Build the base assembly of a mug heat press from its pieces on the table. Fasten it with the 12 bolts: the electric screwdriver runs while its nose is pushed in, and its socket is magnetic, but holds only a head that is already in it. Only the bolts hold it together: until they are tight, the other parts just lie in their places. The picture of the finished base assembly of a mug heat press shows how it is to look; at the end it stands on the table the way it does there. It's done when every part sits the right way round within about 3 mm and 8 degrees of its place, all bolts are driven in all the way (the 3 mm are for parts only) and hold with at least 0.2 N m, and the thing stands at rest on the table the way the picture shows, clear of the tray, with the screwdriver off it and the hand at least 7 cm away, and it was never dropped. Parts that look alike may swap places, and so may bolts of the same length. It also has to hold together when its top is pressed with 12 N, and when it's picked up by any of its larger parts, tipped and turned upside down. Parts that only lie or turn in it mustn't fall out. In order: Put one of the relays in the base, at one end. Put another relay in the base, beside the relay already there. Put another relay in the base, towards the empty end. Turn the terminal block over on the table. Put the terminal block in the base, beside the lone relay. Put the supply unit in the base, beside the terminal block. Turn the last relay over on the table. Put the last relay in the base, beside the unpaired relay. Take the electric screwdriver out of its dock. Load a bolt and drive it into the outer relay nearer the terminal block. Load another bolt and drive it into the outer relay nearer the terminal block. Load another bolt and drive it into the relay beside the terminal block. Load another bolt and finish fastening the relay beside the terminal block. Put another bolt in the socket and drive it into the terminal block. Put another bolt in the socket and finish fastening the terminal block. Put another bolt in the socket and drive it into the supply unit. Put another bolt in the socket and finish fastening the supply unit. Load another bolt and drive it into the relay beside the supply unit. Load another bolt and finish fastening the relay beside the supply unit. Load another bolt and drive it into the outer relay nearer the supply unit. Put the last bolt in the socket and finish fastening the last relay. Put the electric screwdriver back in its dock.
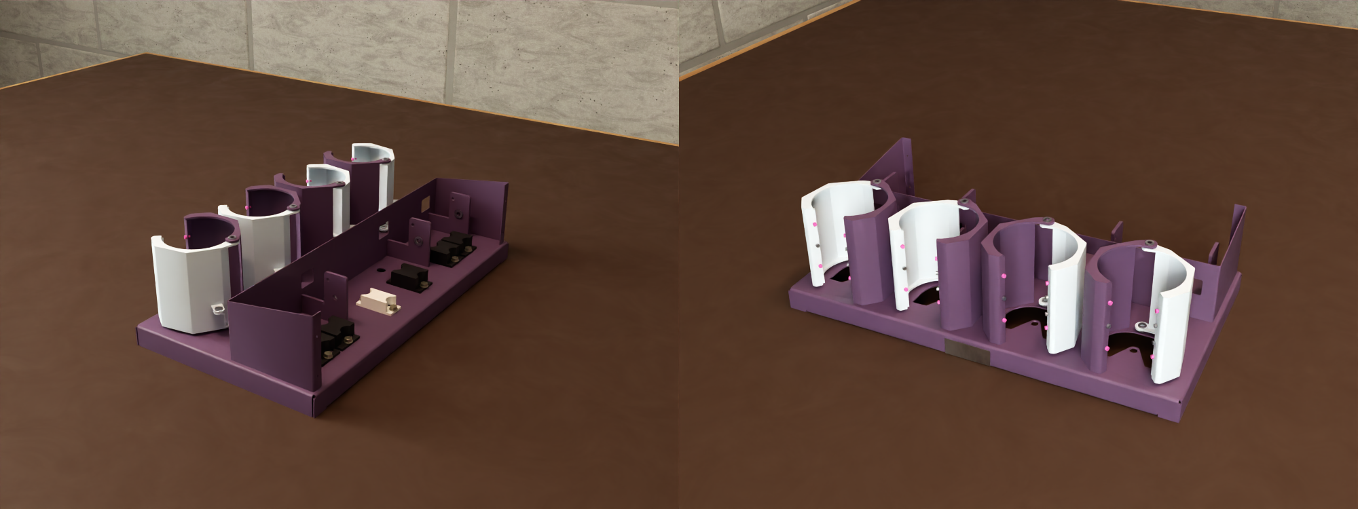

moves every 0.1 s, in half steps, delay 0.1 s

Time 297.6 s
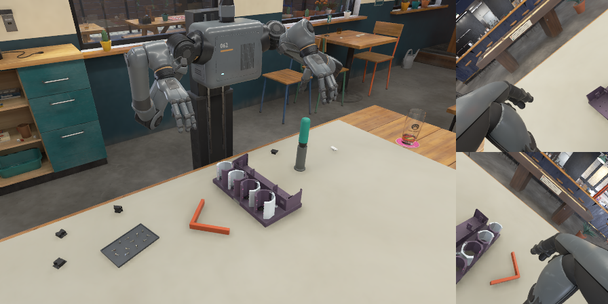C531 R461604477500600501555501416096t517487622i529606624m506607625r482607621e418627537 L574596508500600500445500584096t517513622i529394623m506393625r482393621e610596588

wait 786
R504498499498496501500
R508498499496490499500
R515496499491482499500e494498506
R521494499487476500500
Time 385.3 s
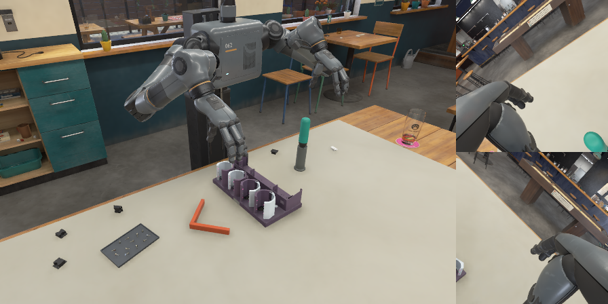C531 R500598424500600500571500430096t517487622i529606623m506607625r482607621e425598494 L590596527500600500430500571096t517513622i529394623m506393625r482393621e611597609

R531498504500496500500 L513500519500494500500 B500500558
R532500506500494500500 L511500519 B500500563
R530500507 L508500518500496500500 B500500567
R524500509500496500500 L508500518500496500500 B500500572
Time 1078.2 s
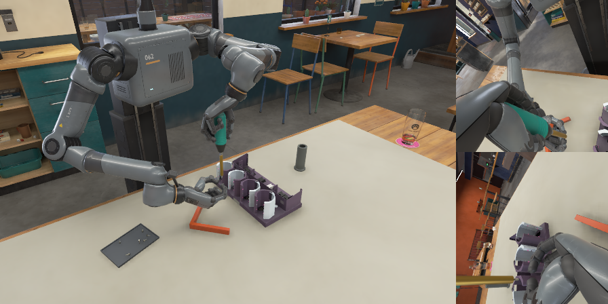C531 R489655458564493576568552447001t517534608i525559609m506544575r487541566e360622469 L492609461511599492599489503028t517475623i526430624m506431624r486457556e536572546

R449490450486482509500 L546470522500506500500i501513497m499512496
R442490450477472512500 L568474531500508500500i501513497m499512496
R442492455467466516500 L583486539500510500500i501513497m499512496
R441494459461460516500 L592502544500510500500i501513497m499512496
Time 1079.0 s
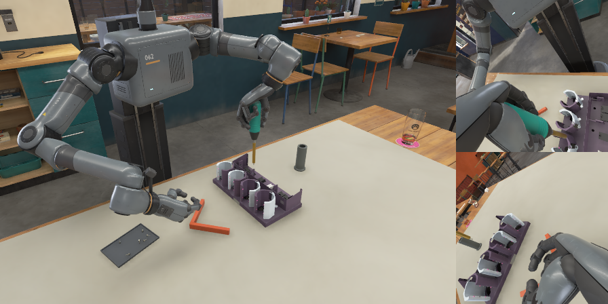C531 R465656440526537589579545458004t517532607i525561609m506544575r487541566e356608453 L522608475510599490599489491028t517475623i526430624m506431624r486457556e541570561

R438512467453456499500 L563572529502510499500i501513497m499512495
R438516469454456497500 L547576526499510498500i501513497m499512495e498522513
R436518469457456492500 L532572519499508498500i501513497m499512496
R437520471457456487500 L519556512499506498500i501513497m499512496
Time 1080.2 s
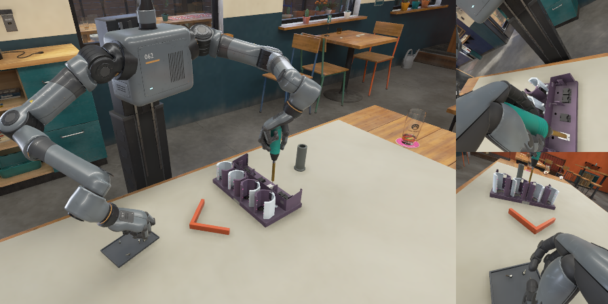C531 R428673421493596528598503517004t517532607i525561609m506544575r487541566e345599456 L539633483509599489597489480028t517475623i526430624m506431624r486457556e540579565

Li501513497m499512496
R500498500500500500500 Li501513497m499512496
Li501513497m499512496
Li501513497m499512496
Li501513497m499512496
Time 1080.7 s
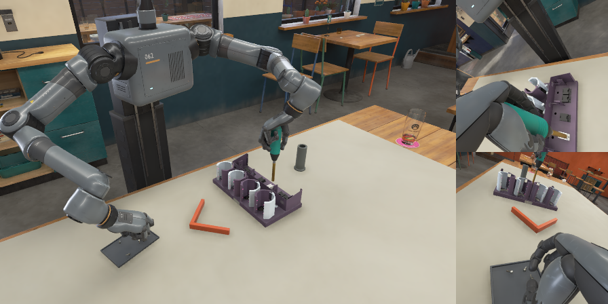C531 R428673420493596527598502518004t517532607i525561609m506544575r487541566e345599456 L539633483509599489597489481028t517475623i526430624m506431624r486457556e540579565

Li501513497m499512496
Li501513497m499512496
Li501513497m499512495
Li501513497m499512495
Li501513497m499512496
Li501513497m499512496
Li501513497m499512496
Li501513497m499512496
Li501513497m499512496
Li501513497m499512496
Li501513497m499512496
Li501513497m499512496
Li501513497m499512496
Li501513497m499512495
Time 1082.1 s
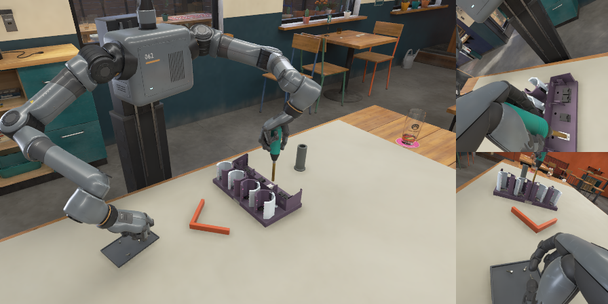C531 R428673420493596527598502518004t517532607i525561609m506544575r487541566e345599456 L539633483509599489597489481028t517475623i526430624m506431624r486457556e540579565

Li501513497m499512495
Li501513497m499512496
Li501513497m499512496
Li501513497m499512496
Li501513497m499512496
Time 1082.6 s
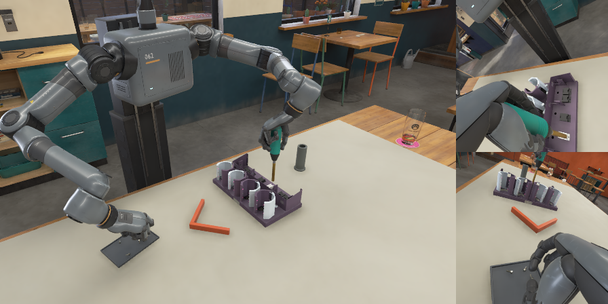C531 R428673420493596527598502518004t517532607i525561609m506544575r487541566e345599456 L539633483509599489597489481028t517475623i526430624m506431624r486457556e540579565

Li501513497m499512496
Li501513497m499512496
Li501513497m499512496
Li501513497m499512496
Li501513497m499512496
Li501513497m499512496
Li501513497m499512495
Li501513497m499512495
Li501513497m499512496
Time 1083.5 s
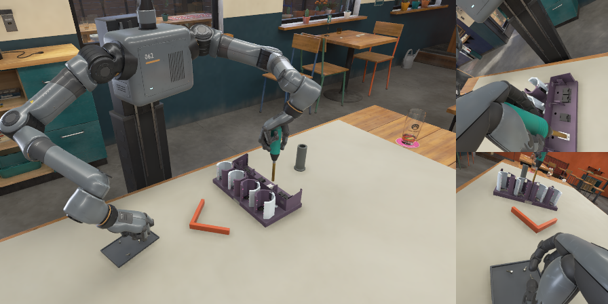C531 R428673420493596527598502518004t517532607i525561609m506544575r487541566e345599456 L539633483509599489597489481028t517475623i526430624m506431624r486457556e540579565

Li501513497m499512496
Li501513497m499512496
Li501513497m499512496
Li501513497m499512496
Li501513497m499512496
Li501513497m499512496
Li501513497m499512496
Li501513497m499512496
Li501513497m499512496
Li501513497m499512496
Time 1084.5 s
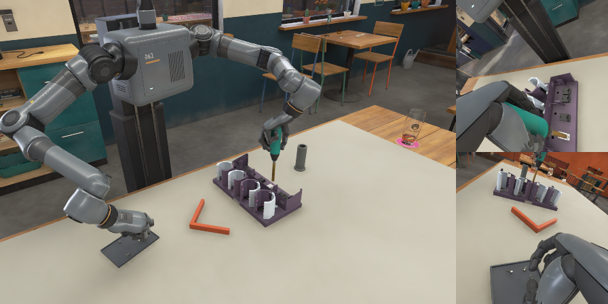C531 R428673420493596527598502518004t517532607i525561609m506544575r487541566e345599456 L539633483509599489597489481028t517475623i526430624m506431624r486457556e540579565

Li501513497m499512495
Li501513497m499512495
Li501513497m499512496
Li501513497m499512496
Li501513497m499512496
Li501513497m499512496
Li501513497m499512496
Li501513497m499512496
Li501513497m499512496
Li501513497m499512496
Li501513497m499512496
Li501513497m499512496
Li501513497m499512496
Li501513497m499512496
Li501513497m499512495
Li501513497m499512495
Li501513497m499512496
Li501513497m499512496
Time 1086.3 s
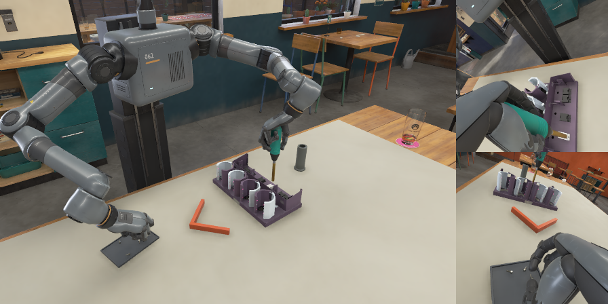C531 R428673420493596527598502518004t517532607i525561609m506544575r487541566e345599456 L539633483509599489597489481028t517475623i526430624m506431624r486457556e540579565

Li501513497m499512496
Li501513497m499512496
Li501513497m499512496
Li501513497m499512496
Li501513497m499512496
Li501513497m499512496
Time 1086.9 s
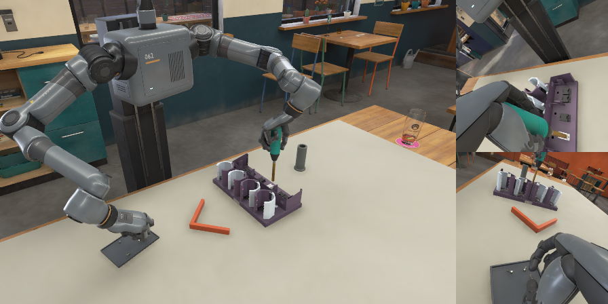C531 R428673420493596527598502518004t517532607i525561609m506544575r487541566e345599456 L539633483509599489597489481028t517475623i526430624m506431624r486457556e540579565

Li501513497m499512496
Li501513497m499512496
Li501513497m499512496
Li501513497m499512496
Li501513497m499512496
Li501513497m499512495
Lt504473491i501513497m499512495
Li501513497m499512496
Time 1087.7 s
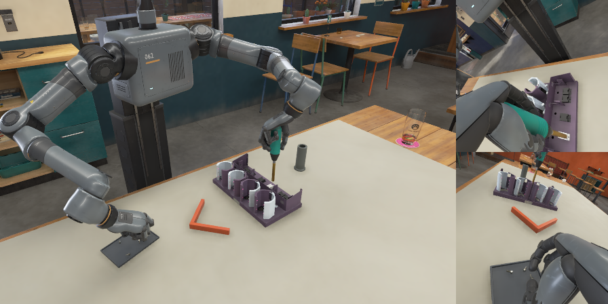C531 R428673420493596527598502518004t517532607i525561609m506544575r487541566e345599456 L539633483509599489597489481028t517475623i526430624m506431624r486457556e540579565

Li501513497m499512496
Lt503473491i501513497m499512496
Li501513497m499512496
Li501513497m499512496
Li501513497m499512496
Li501513497m499512496
Lt502473491i501513497m499512496
Li501513497m499512496
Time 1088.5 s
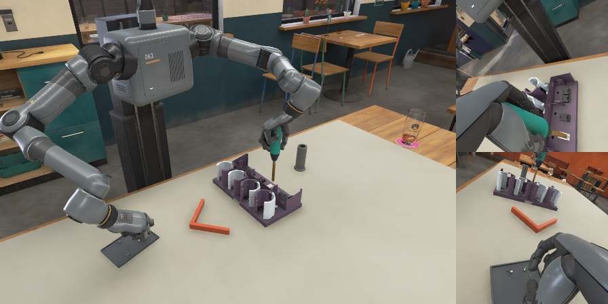C531 R428673420493596527598502518004t517532607i525561609m506544575r487541566e345599456 L539633483509599489597489481028t518475623i526429624m506431624r486457556e540579565

Li501513497m499512496
Li501513497m499512495
Li501513497m499512495
Li501513497m499512495
Li501513497m499512496
Li501513497m499512496
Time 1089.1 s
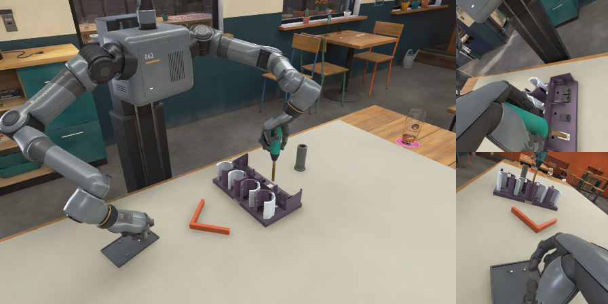C531 R428673420493596527598502518004t517532607i525561609m506544575r487541566e345599456 L539633483509599489597489481028t517475623i526430624m506431624r486457556e540579565

Li501513497m499512496
Li501513497m499512496
Li501513497m499512496
Li501513497m499512496
Li501513497m499512496
Li501513497m499512495
Li501513497m499512495
Li501513497m499512496
Li501513497m499512496
Li501513497m499512496
Li501513497m499512496
Li501513497m499512496
Li501513497m499512496
Li501513497m499512495
Li501513497m499512495
Li501513497m499512496
Li501513497m499512496
Li501513497m499512496
Li501513497m499512496
Li501513497m499512496
Li501513497m499512496
Li501513497m499512495
Li501513497m499512495
Li501513497m499512496
Li501513497m499512496
Li501513497m499512496
Li501513497m499512496
Li501513497m499512496
Li501513497m499512496
Li501513497m499512496
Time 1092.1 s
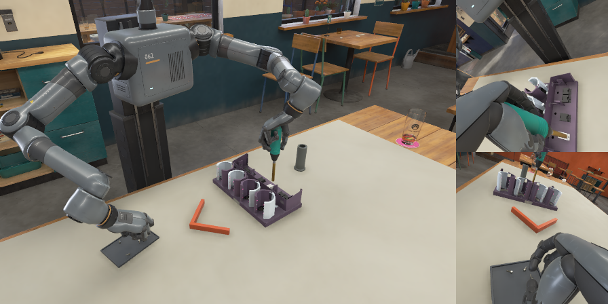C531 R428673420493596527598502518004t517532607i525561609m506544575r487541566e345599456 L539633483509599489597489481028t517475623i526430624m506431624r486457556e540579565

Li501513497m499512495
Li501513497m499512495
Li501513497m499512496
Li501513497m499512496
Li501513497m499512496
Li501513497m499512496
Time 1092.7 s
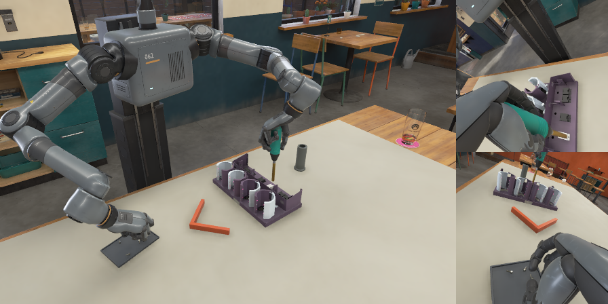C531 R428673420493596527598502518004t517532607i525561609m506544575r487541566e345599456 L539633483509599489597489481028t517475623i526430624m506431624r486457556e540579565

Li501513497m499512496
Li501513497m499512496
Li501513497m499512496
Li501513497m499512495
Li501513497m499512495
Li501513497m499512496
Li501513497m499512496
Li501513497m499512496
Li501513497m499512496
Li501513497m499512496
Li501513497m499512496
Li501513497m499512496
Li501513497m499512496
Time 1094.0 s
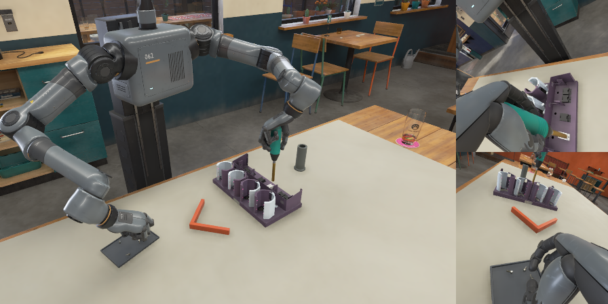C531 R428673420493596527598502518004t517532607i525561609m506544575r487541566e345599456 L539633483509599489597489481028t517475623i526430624m506431624r486457556e540579565

Li501513497m499512495
Lt502473491i501513497m499512495
Li501513497m499512496
Li501513497m499512496
Li501513497m499512496
Li501513497m499512496
Li501513497m499512496
